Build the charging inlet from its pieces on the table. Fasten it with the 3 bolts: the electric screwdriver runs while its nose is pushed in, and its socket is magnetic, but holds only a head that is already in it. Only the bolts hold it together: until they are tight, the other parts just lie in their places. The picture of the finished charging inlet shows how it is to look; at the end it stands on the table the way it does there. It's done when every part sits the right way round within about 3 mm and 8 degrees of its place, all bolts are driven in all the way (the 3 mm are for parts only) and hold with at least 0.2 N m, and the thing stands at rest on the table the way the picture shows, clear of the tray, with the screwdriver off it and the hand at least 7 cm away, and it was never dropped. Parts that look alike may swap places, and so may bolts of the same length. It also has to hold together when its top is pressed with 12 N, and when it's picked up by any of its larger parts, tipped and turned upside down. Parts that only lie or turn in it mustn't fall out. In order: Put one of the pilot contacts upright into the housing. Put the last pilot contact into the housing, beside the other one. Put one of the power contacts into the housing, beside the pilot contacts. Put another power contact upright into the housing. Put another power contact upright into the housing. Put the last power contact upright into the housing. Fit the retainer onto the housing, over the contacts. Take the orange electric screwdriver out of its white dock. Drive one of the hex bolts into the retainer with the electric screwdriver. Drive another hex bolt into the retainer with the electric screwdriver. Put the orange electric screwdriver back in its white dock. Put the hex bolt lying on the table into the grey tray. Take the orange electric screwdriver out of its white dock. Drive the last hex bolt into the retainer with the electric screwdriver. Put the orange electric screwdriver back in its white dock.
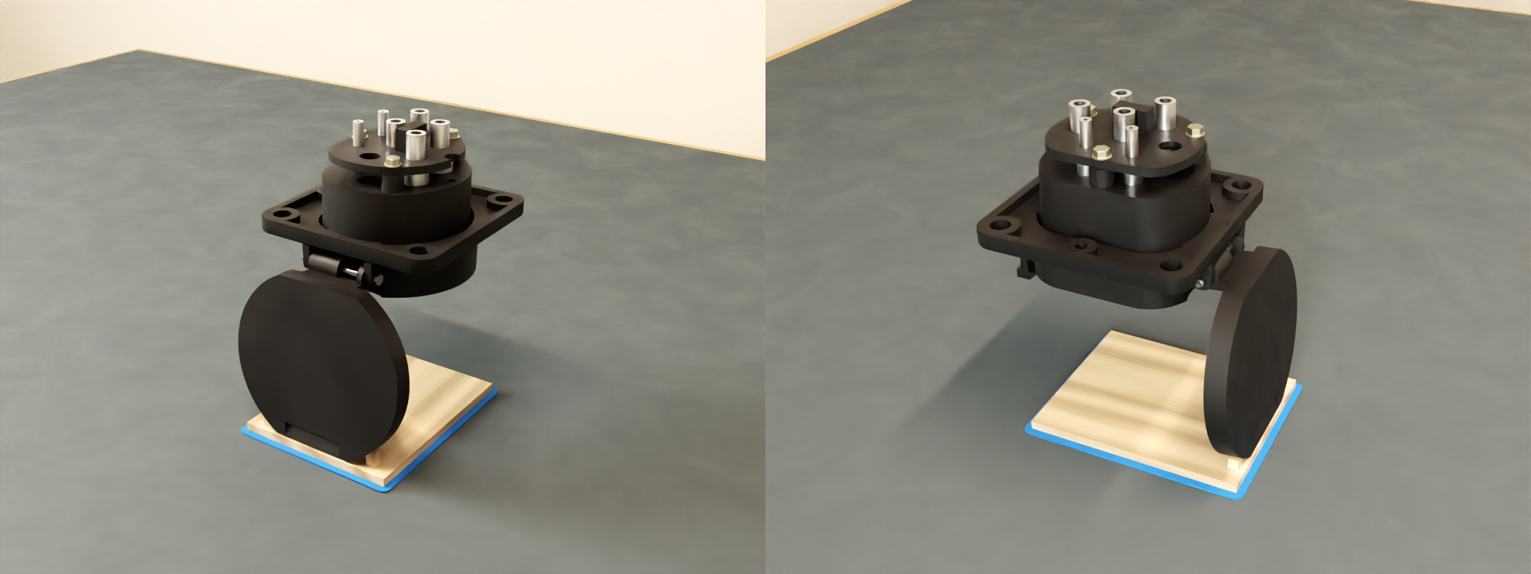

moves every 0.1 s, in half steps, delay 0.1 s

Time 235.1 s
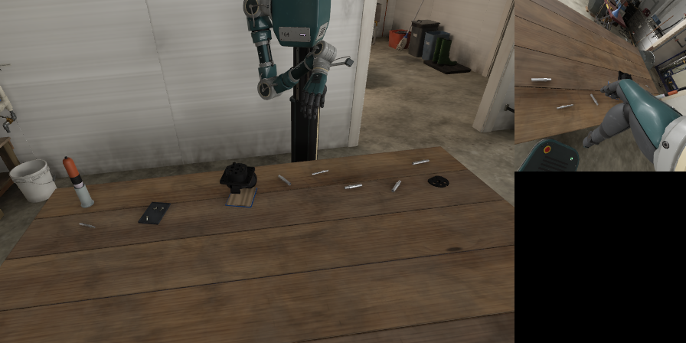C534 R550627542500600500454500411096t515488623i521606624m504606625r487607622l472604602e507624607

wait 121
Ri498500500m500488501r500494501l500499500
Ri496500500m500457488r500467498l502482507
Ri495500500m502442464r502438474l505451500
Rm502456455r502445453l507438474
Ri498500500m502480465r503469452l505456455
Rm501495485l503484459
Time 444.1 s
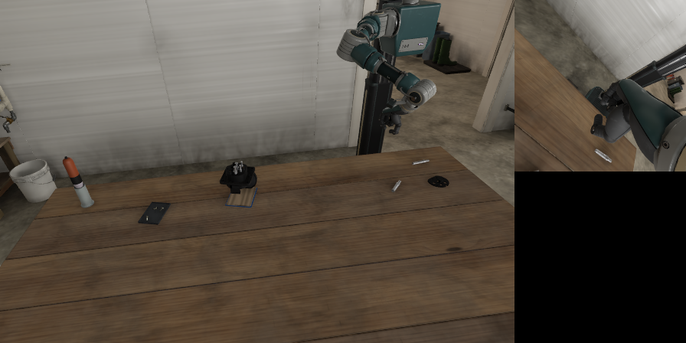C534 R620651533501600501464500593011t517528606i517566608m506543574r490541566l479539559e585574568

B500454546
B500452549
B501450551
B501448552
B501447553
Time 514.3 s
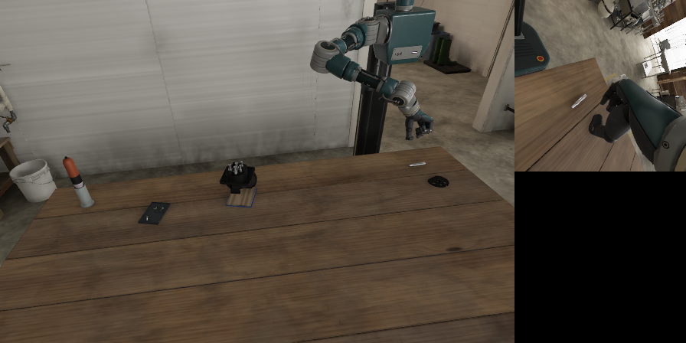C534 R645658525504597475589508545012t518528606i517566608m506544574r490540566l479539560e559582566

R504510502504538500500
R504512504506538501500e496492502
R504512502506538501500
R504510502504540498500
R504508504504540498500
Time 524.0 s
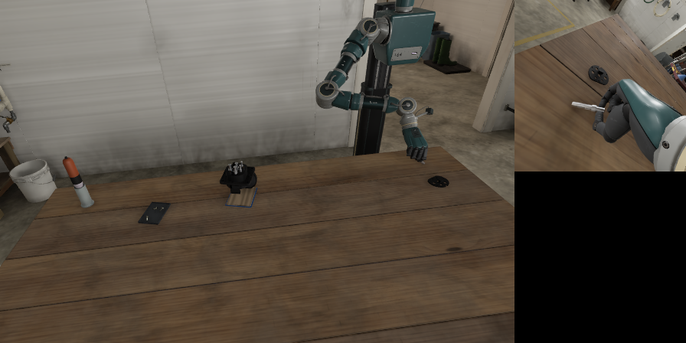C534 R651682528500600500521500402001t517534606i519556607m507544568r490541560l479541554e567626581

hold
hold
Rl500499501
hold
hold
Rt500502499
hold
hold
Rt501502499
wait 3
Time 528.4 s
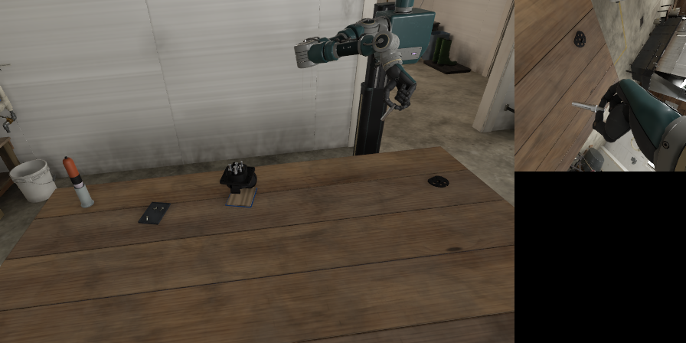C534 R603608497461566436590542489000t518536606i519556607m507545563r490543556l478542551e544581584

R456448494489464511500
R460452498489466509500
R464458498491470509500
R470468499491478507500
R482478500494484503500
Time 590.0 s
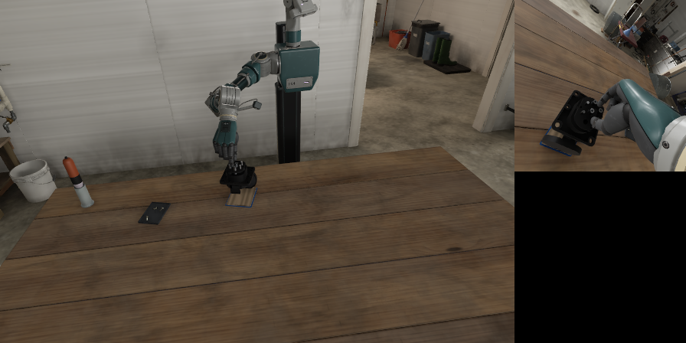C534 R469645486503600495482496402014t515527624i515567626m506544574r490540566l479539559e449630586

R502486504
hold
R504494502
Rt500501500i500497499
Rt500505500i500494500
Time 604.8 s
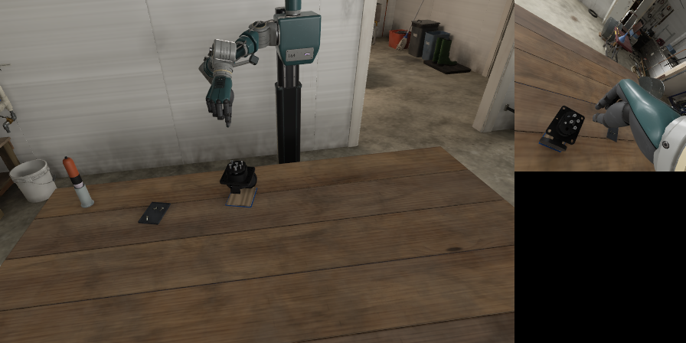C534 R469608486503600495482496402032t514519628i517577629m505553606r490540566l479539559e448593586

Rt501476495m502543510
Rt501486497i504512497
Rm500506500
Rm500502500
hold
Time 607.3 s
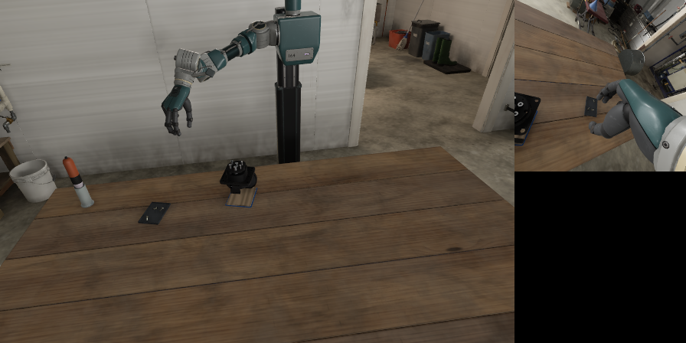C534 R423617497501600498449499414055t515513625i523583625m506583625r490540564l479539557e434593599

R422520520502518502500m500501500r500500502l500500502
R438518518502514500500
R456512514502510500500
R473508509500506502500
R489502507500504502500
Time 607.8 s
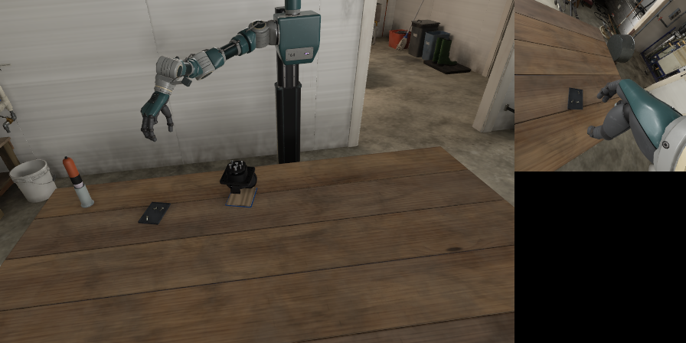C534 R405622500500600500439501421062t514508625i523585625m506585625r490540566l479539560e433592601

hold
hold
hold
hold
R502498502 B500499500
B500495500
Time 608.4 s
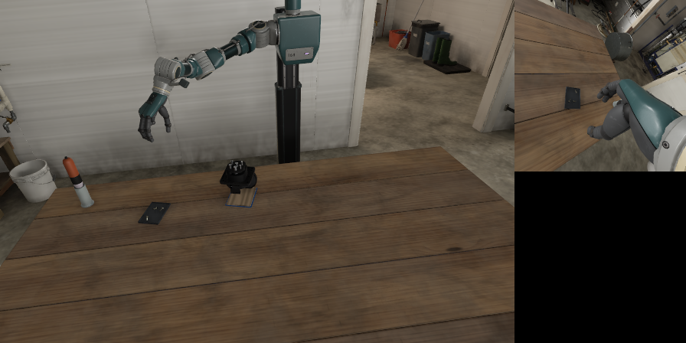C534 R404622501500600500438500422062t514508625i523585625m506585625r490540566l479539560e433592601

B500489500
B500483500
B500477500
B500472500
B500468500
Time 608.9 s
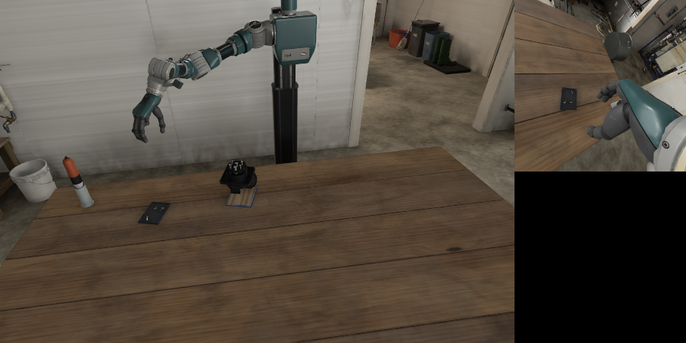C534 R396622500500600500438500422062t515508625i523585625m506585625r490540566l479539560e423592599

B500464500
B500460500
B500457500
B500455500
B500453500
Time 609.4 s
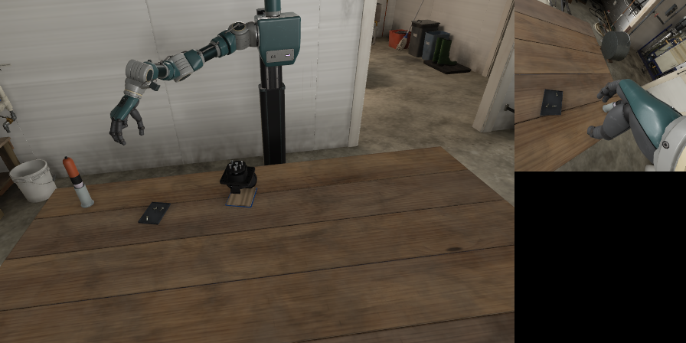C534 R376622497500600500438500422062t515508625i523585625m506585625r490540566l479539560e402592597

B500452500
B500452500
B500452500
B500453501
B500455501
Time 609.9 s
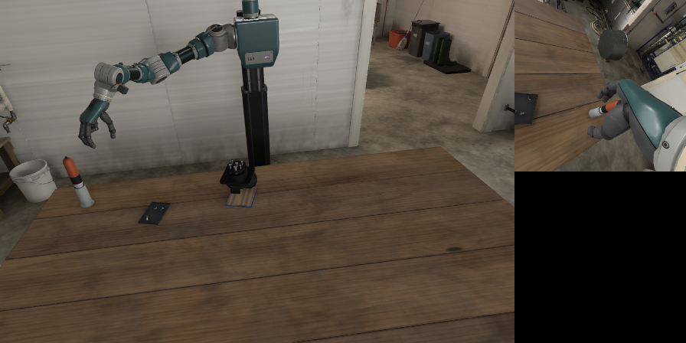C534 R351622495500600500438500422062t515508625i523585625m506585625r490540566l479539560e377592594

B499457500
B499460500
B500464500
B500468500
B500473500
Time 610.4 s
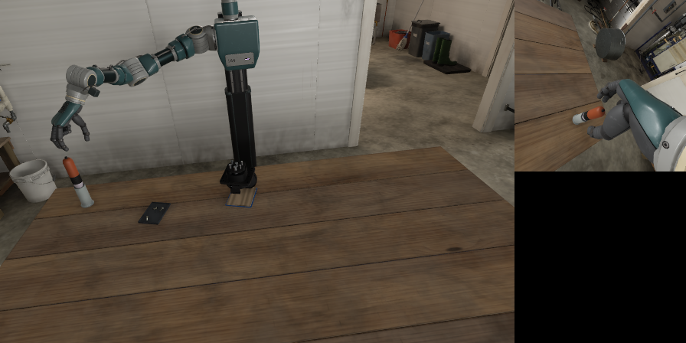C534 R329622492500600500438500422062t515508625i523585625m506585625r490540566l479539560e356592592

B500478500
B500483500
B500489500
B500495500
hold
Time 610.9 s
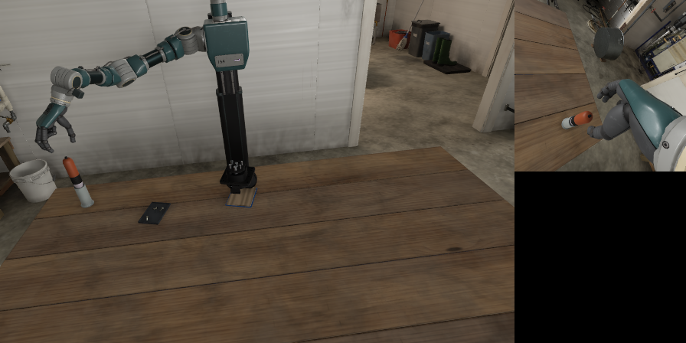C534 R320622491500600500438500422062t515508625i523585625m506585625r490540566l479539560e348592591

hold
hold
hold
hold
hold
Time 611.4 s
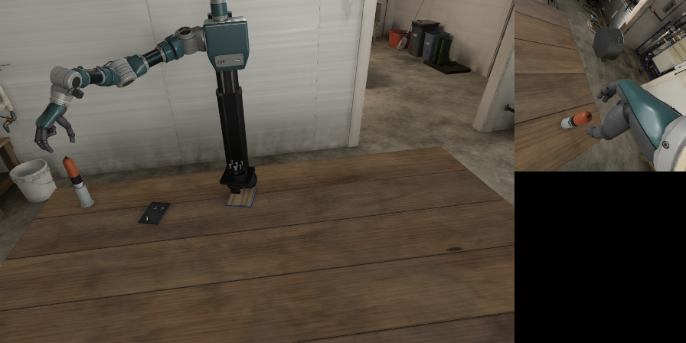C534 R320622491500600500438500422062t515508625i523585625m506585625r490540566l479539560e348592591

hold
hold
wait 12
R502502504
R500512504
R497528506
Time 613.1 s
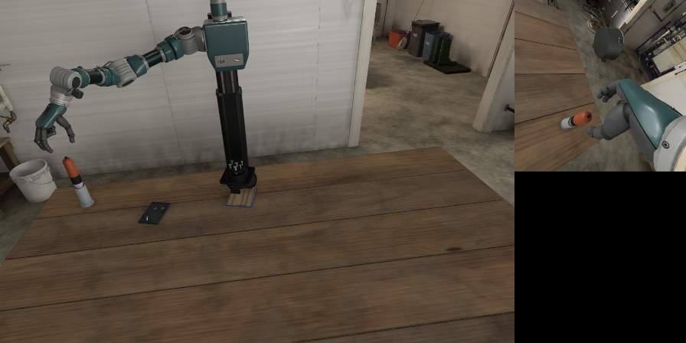C534 R320623491500600500438500422062t515508625i523585625m506585625r490540566l479539560e348592592

R495546506
R493556505
R495558506
R500558504498500500500
R502556502
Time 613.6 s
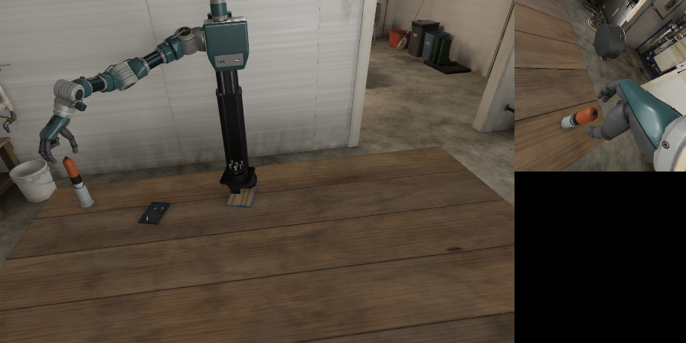C534 R318636492500600500438500422062t515508625i523585625m506585625r490540566l479539560e349598593

R502552502
R502548502
R504542504
R504532504
R504520504
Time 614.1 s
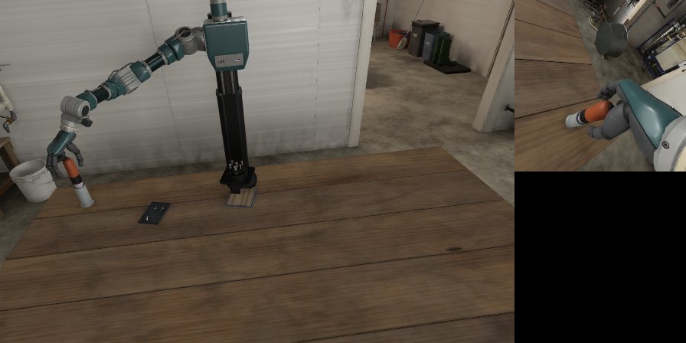C534 R318650492500600500438500422062t515508625i523585625m506585625r490540566l479539560e350602594

R504510502
R504504502
hold
hold
R502498504
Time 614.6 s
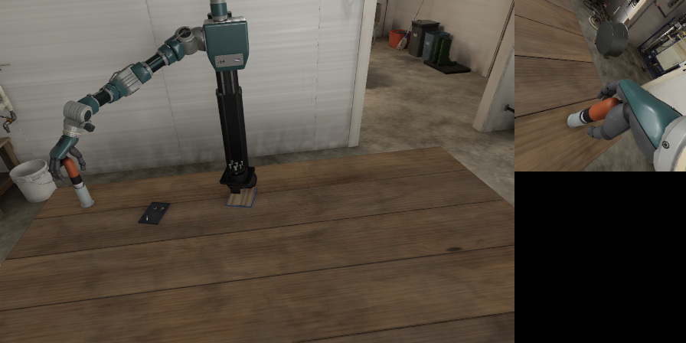C534 R318652492500600500438500422062t515508625i523585625m506585625r490540566l479539560e351603594

hold
Rt500503500i500497500m500497500
Rt500504500i500495500m500495500
Rm500495500
Rt500504500i500495500m500495500
Rt500504500i500495500m500495500
Ri500495500m500495500
Rt500504500i500495500m500495500
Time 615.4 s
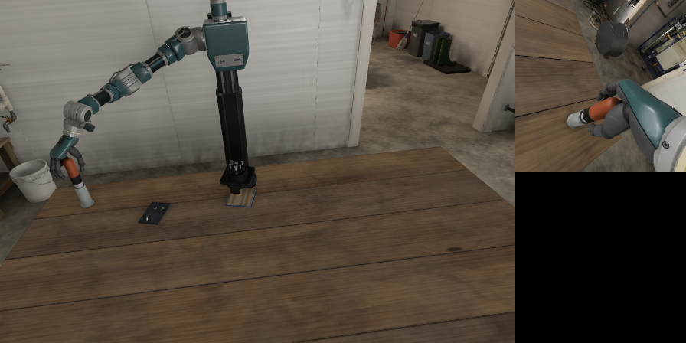C534 R318652492500600500438500422048t515514625i523577625m506577625r490540566l479539560e351603594

Rt500504500i500495500m500495500
Rt500504500i500495500m500495500
Rt500505500i500495500m500495500
Rt500505500i500495500m500495500
Rt500505500i500495500m500495500
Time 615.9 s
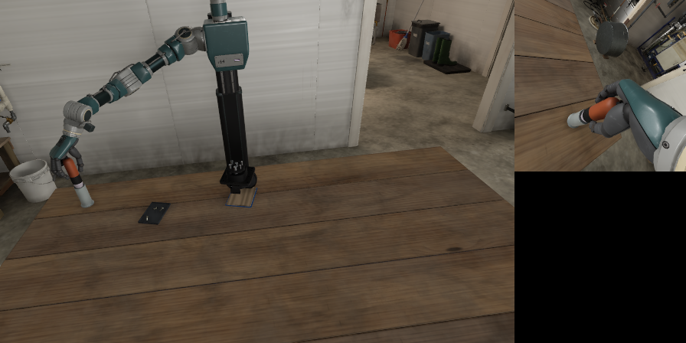C534 R318652492500600500438500422035t515520625i523570625m506569625r490540566l479539560e351603594

Rt500506500i500495500m500495500
Rt500501500i500499500m500494500
Rt501509498i500496499m500496498r500500499l500500499
Rt502521494i499491497m500492496r500500497l500500497
Rt503533489i498486496m499487494
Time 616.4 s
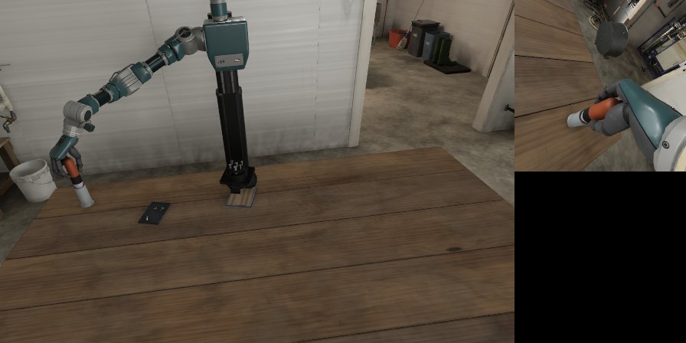C534 R318652492500600500438500422029t515522625i524566626m506565626r490540566l479539559e351603594

Rt503532489i498485495m499486494r500500497l501500497
Rt503532489i498483495m499484493r500500497l501501497
Rm500484493r500500497
Rr500500497l500500498
Rr500500497l500500498
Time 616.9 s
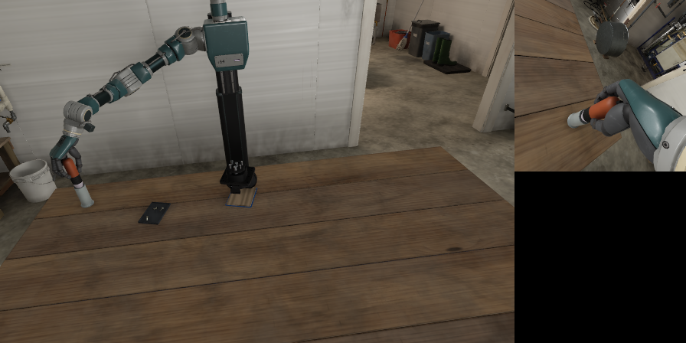C534 R318652492500600500438500422026t515524624i525566625m505565625r490540561l479540555e351603594

Rl500500498
Rr500501498l500501498
Rr500501498
Rl500501499
Rr499501499l500501499
Rm500485494
Rr500501499l500501499
Rt504532488r500502499
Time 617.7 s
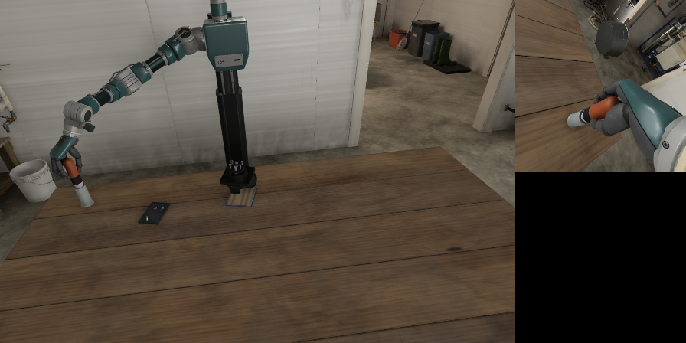C534 R318652492500600500438500422026t515524624i525565625m506565625r490541556l478542551e351603594

hold
hold
Ri496483494
Rt504531489
hold
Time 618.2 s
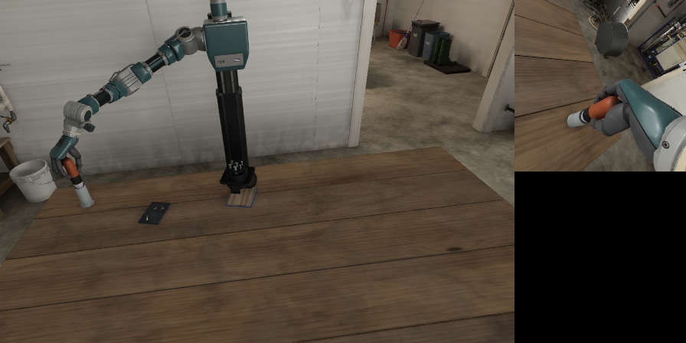C534 R318652492500600500438500422026t515525624i524566626m506565626r490543556l478542551e351603594

hold
hold
Ri498483494
hold
hold
hold
hold
hold
hold
hold
hold
Rt503531489
hold
hold
hold
hold
hold
Rm500485493
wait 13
R502494502
R502488504
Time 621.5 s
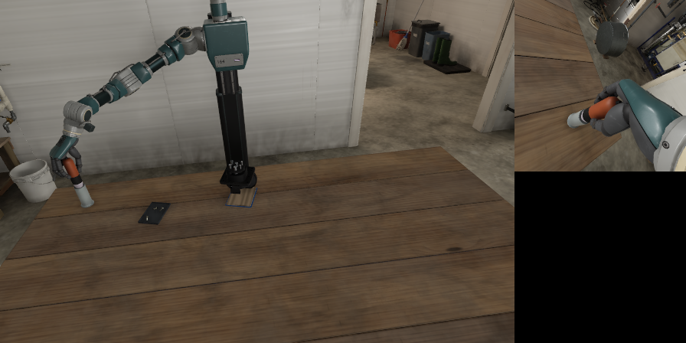C534 R318652492500600500438500422026t515524624i524566625m507565625r490543556l478542551e351603594

R502476504
R502464504
R504446502
R506436501
R506426501
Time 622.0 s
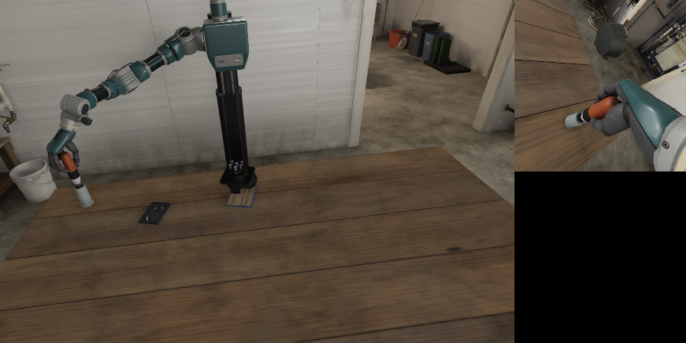C534 R318643492500600500438500422026t516524624i524566625m507565625r490543556l478542551e349600594

R506422503i497483494
R510418505500502500500e497468490
R518420506500506500500
R529430509500512500500
R541442512500518500500
